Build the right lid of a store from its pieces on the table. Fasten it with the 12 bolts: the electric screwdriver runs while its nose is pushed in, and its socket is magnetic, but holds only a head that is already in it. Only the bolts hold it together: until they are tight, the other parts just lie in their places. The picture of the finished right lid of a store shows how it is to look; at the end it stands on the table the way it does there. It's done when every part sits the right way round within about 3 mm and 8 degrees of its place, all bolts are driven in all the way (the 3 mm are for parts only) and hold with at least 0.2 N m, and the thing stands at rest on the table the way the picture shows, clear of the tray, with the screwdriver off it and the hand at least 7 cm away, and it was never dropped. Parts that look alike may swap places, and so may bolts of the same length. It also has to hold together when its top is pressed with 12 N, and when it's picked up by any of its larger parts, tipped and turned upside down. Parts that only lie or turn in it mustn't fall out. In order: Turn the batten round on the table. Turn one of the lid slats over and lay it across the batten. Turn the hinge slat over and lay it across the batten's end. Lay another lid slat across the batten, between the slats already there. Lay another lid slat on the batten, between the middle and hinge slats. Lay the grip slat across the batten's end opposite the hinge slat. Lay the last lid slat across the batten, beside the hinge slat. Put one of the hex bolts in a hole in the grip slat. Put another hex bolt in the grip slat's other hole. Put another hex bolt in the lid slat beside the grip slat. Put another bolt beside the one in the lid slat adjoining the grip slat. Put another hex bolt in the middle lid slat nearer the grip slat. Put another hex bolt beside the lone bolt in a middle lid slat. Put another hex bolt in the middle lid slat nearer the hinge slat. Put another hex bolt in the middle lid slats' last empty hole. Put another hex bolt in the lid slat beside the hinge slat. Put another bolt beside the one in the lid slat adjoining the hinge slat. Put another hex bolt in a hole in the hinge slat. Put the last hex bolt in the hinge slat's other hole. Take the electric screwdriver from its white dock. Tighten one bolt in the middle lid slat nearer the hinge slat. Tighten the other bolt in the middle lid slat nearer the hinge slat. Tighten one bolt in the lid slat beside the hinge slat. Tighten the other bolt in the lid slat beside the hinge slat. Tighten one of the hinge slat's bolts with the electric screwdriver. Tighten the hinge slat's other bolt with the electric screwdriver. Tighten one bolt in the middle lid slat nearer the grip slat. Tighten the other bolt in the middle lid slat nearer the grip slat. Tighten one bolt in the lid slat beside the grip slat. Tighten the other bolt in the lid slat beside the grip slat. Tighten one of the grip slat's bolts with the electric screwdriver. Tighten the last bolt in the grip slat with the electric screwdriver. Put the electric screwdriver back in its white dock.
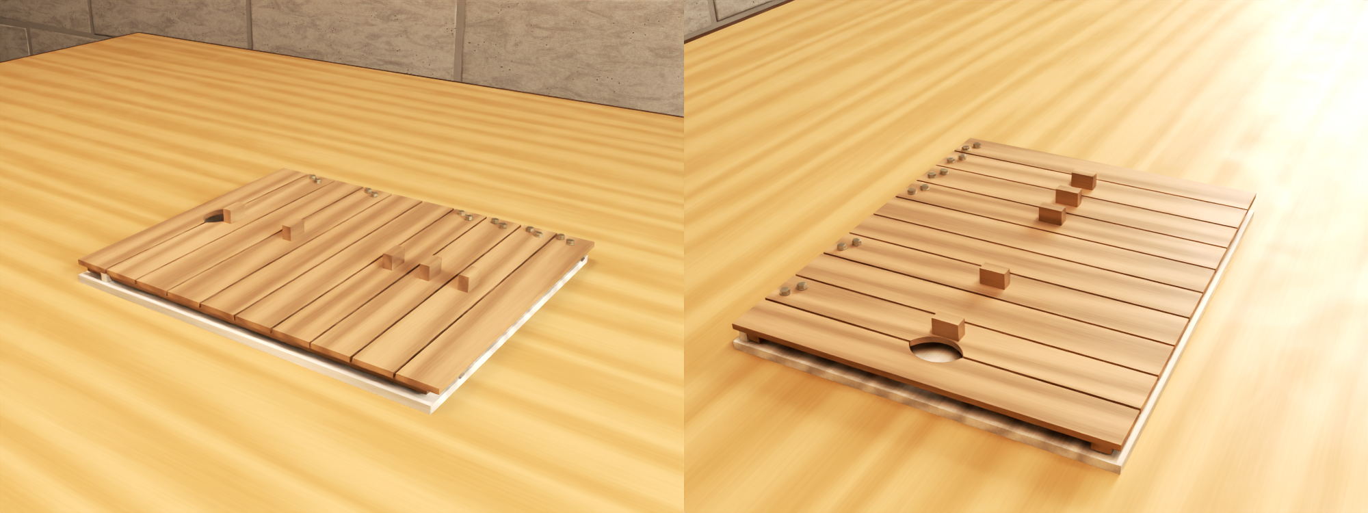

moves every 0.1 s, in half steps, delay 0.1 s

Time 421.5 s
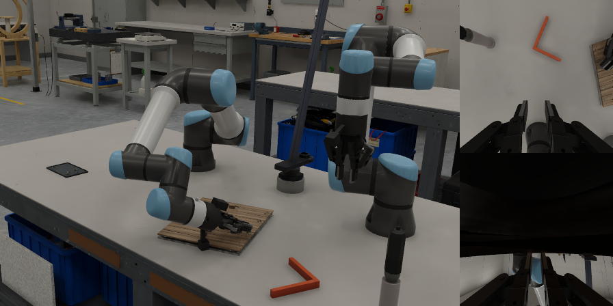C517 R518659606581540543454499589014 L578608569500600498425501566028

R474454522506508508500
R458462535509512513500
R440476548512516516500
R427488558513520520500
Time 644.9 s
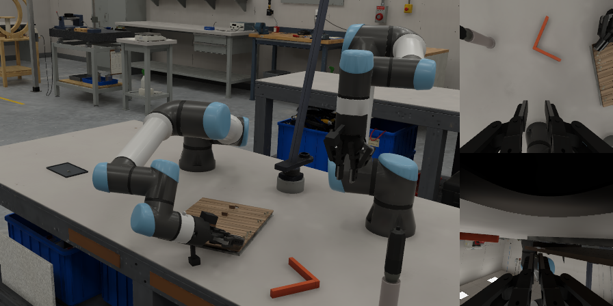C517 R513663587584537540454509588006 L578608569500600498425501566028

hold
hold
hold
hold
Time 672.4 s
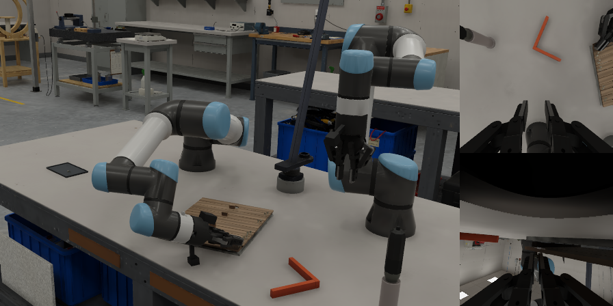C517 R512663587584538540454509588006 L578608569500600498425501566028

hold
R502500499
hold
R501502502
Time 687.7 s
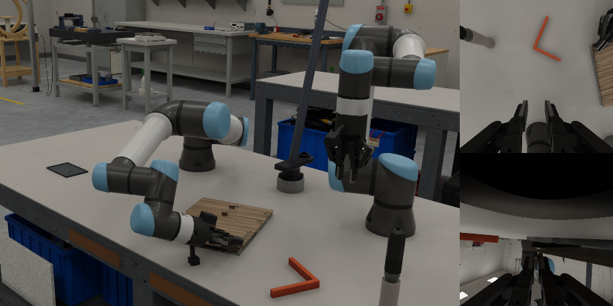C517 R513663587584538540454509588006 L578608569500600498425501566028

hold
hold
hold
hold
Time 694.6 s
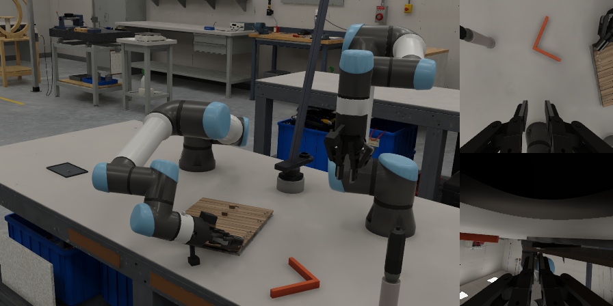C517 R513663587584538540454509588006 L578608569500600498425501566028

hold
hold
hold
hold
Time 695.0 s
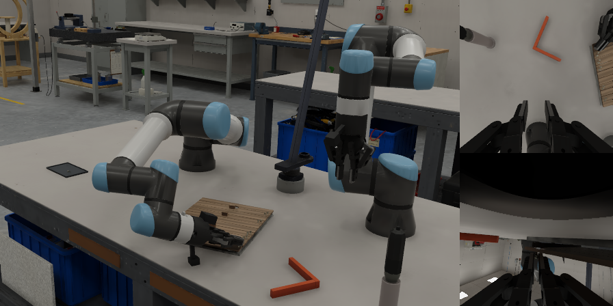C517 R513663587584538540454509588006 L578608569500600498425501566028

hold
hold
hold
hold
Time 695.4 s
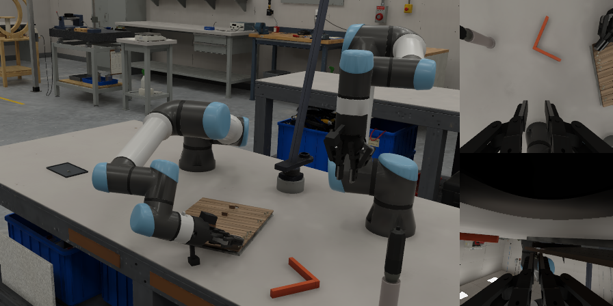C517 R513663587584538540454509588006 L578608569500600498425501566028

hold
hold
hold
hold
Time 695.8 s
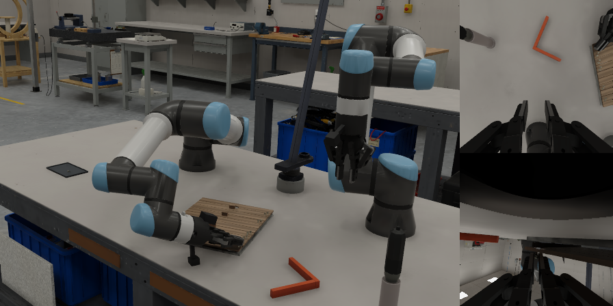C517 R513663587584538540454509588006 L578608569500600498425501566028

hold
hold
hold
hold
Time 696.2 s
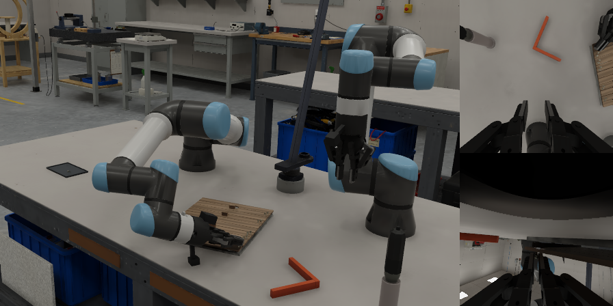C517 R513663587584538540454509588006 L578608569500600498425501566028

hold
hold
hold
hold
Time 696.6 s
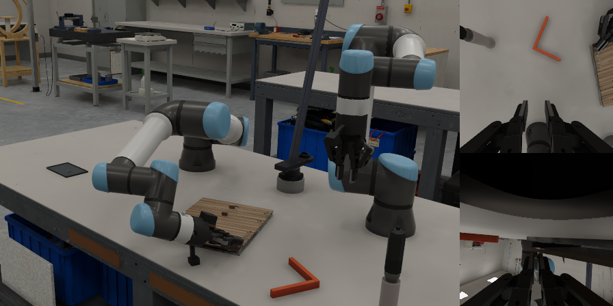C517 R513663587584538540454509588006 L578608569500600498425501566028

hold
hold
hold
hold
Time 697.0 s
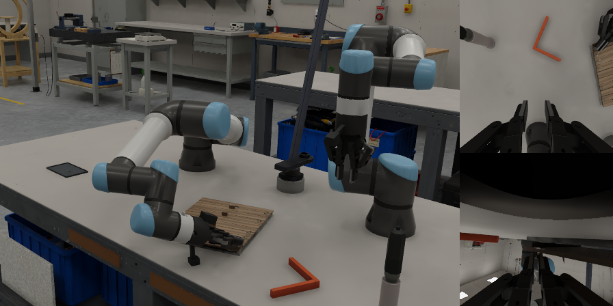C517 R513663587584538540454509588006 L578608569500600498425501566028

hold
hold
hold
hold
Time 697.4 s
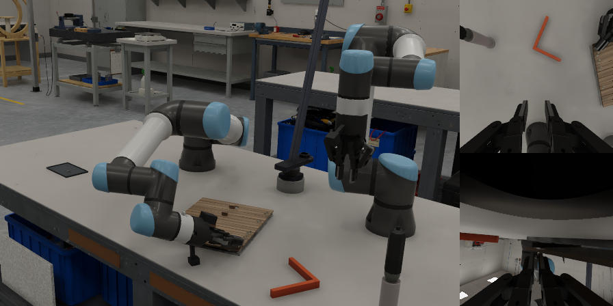C517 R513663587584538540454509588006 L578608569500600498425501566028

hold
hold
hold
hold
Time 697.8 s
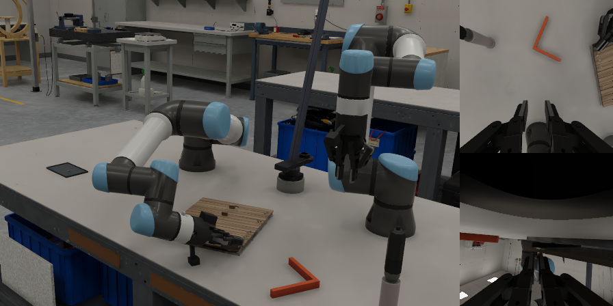C517 R513663587584538540454509588006 L578608569500600498425501566028

hold
hold
hold
hold
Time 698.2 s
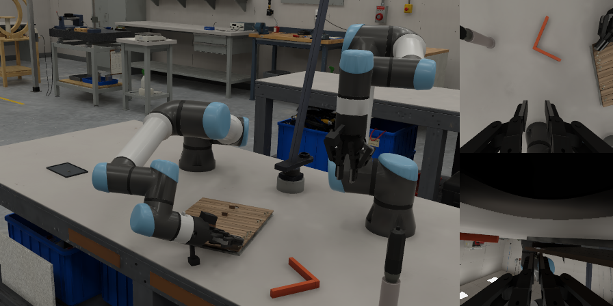C517 R513663587584538540454509588006 L578608569500600498425501566028

hold
hold
hold
hold
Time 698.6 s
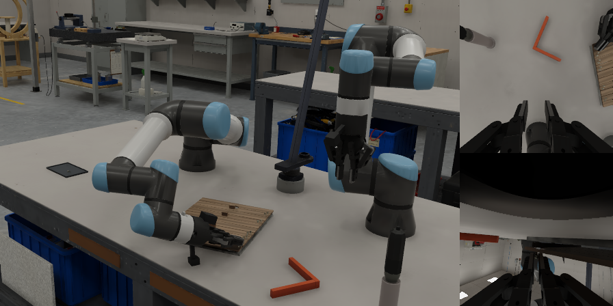C517 R513663587584538540454509588006 L578608569500600498425501566028

hold
hold
hold
hold
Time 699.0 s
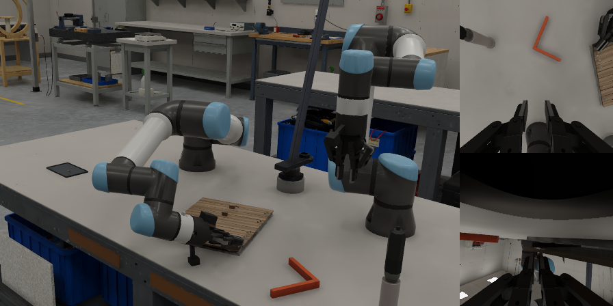C517 R513663587584538540454509588006 L578608569500600498425501566028

hold
hold
hold
hold
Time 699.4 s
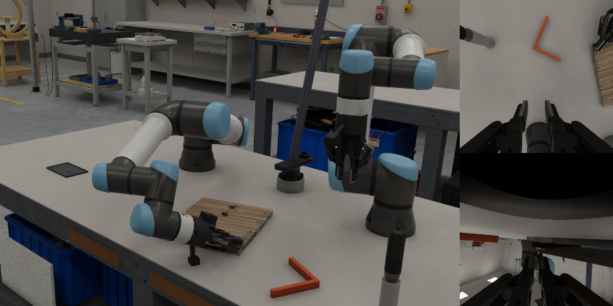C517 R513663587584538540454509588006 L578608569500600498425501566028

hold
hold
hold
hold
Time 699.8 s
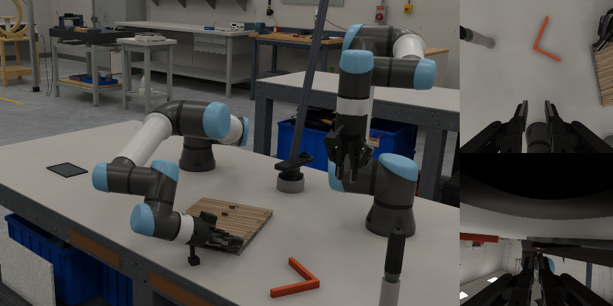C517 R513663587584538540454509588006 L578608569500600498425501566028

hold
hold
hold
hold
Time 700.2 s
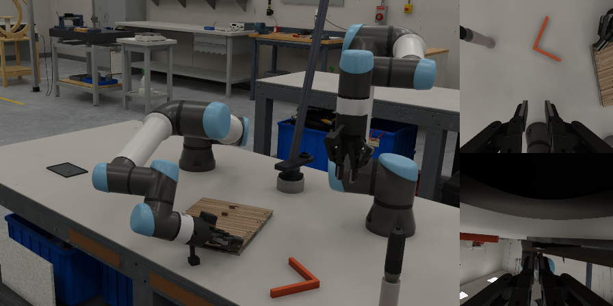C517 R513663587584538540454509588006 L578608569500600498425501566028

hold
hold
hold
hold
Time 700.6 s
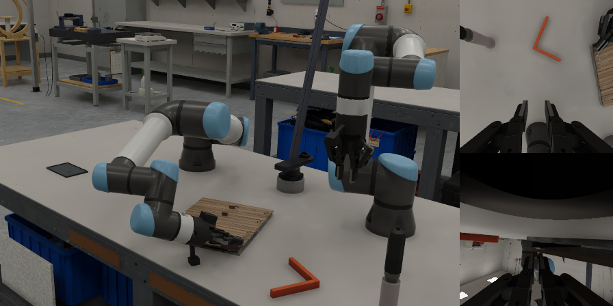C517 R513663587584538540454509588006 L578608569500600498425501566028

hold
hold
hold
hold
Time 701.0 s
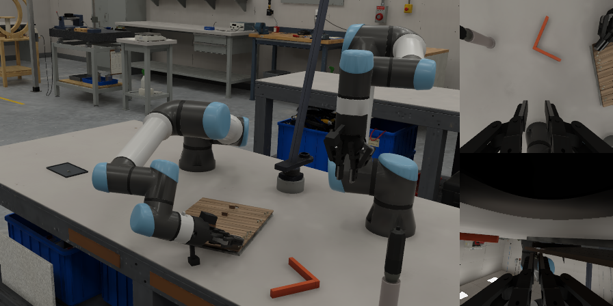C517 R513663587584538540454509588006 L578608569500600498425501566028

hold
hold
hold
hold
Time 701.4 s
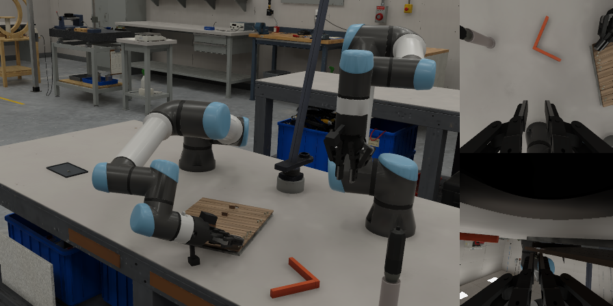C517 R513663587584538540454509588006 L578608569500600498425501566028

hold
hold
hold
hold
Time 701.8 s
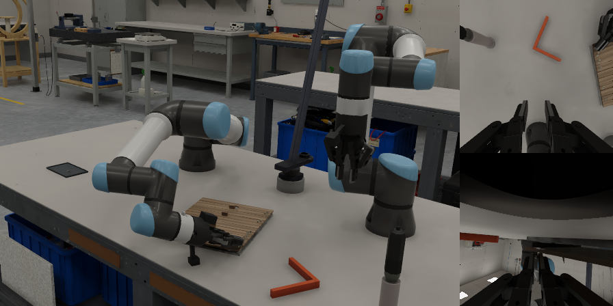C517 R513663587584538540454509588006 L578608569500600498425501566028

hold
hold
hold
hold
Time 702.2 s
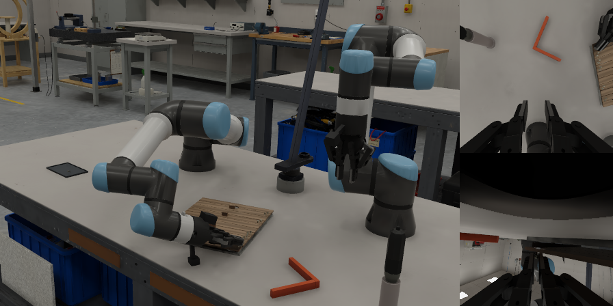C517 R513663587584538540454509588006 L578608569500600498425501566028

hold
hold
hold
hold
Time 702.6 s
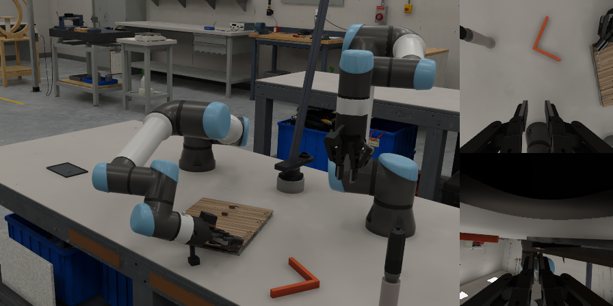C517 R513663587584538540454509588006 L578608569500600498425501566028

hold
hold
hold
hold
hold
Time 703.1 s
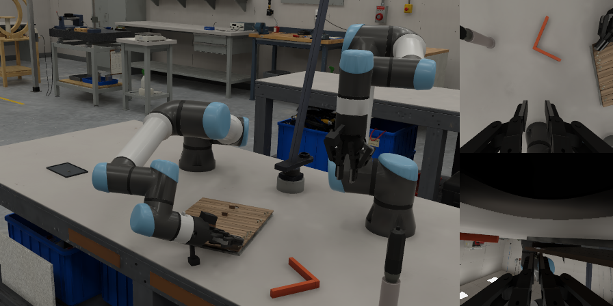C517 R513663587584538540454509588006 L578608569500600498425501566028

hold
hold
hold
hold
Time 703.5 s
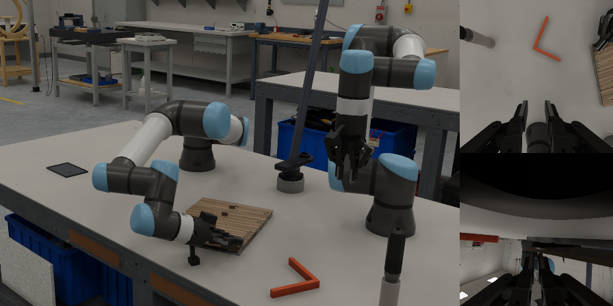C517 R513663587584538540454509588006 L578608569500600498425501566028

hold
hold
hold
hold
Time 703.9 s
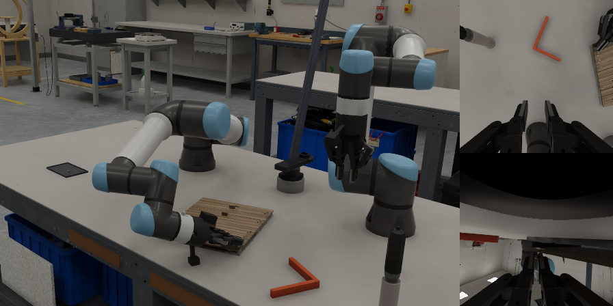C517 R513663587584538540454509588006 L578608569500600498425501566028

hold
hold
hold
hold
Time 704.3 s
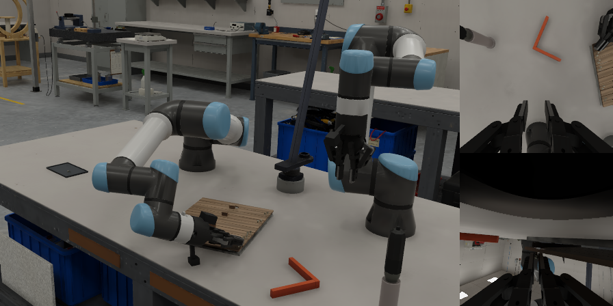C517 R513663587584538540454509588006 L578608569500600498425501566028

hold
hold
hold
R500498500
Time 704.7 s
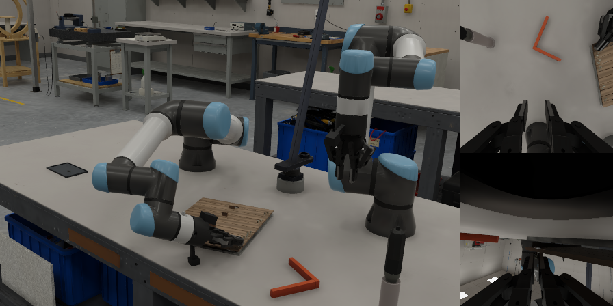C517 R513663587584538540454509588006 L578608569500600498425501566028

R499492502
R499476502
R497464503
R487456511496500501500
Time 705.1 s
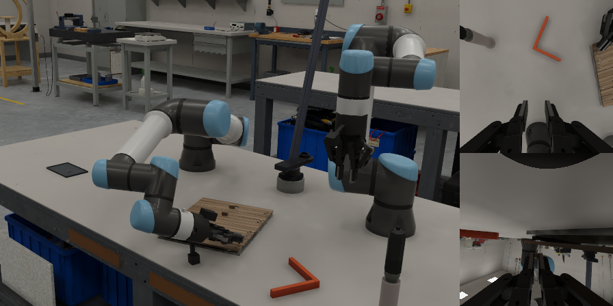C517 R512659587583538540454509588006 L578608569500600498425501566028

R473456524493502502500
R456466542488504505500
R441482559486504507500
R433488567482506508500
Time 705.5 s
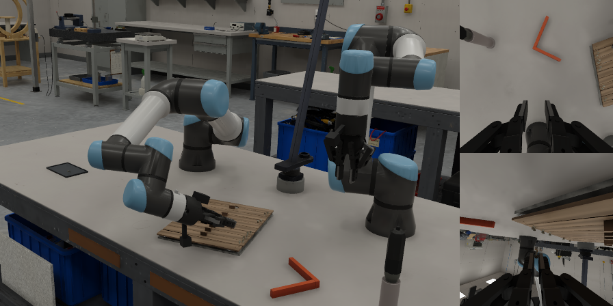C517 R503652596583543535455514588006 L578608569500600498425501566028

R429492568482506508500
R426492570481506510500
R425494574482504512500
R428492572482504512500
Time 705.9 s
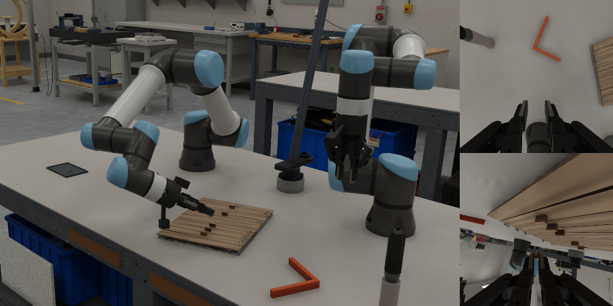C517 R488651611582552525458524588006 L578608569500600498425501566028

R428494570484506512500
R429496568484506512500
R430496571486504513500
R428496572486504515500
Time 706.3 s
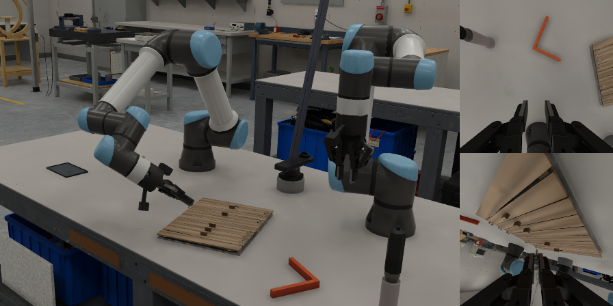C517 R474650625579559516460530587006 L578608569500600498425501566028

R428496572488504515500
R428498572488506515500
R428498572490506516500
R426498572490504516500
